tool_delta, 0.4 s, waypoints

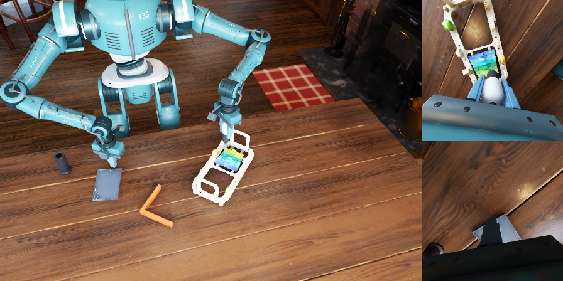R -369 1043 859, 0 100 0, 97 0 -26, 0. L 79 905 913, 1 100 0, -55 0 84, 34. Base. Camera 1074, 2 72 69, 100 -2 0

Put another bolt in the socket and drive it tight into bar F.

R500500500500500500501 L498500500500500500466 B500500500
